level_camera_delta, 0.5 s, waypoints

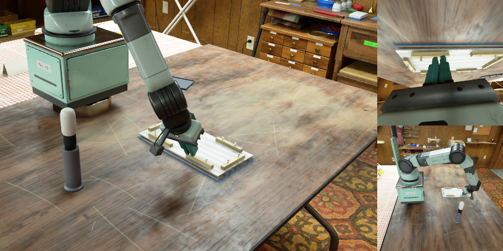R 35 602 1028, 28 84 47, -87 2 49, 6. Camera 655, 2 46 89, 100 -5 0

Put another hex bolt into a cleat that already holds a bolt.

R500505500500500499494
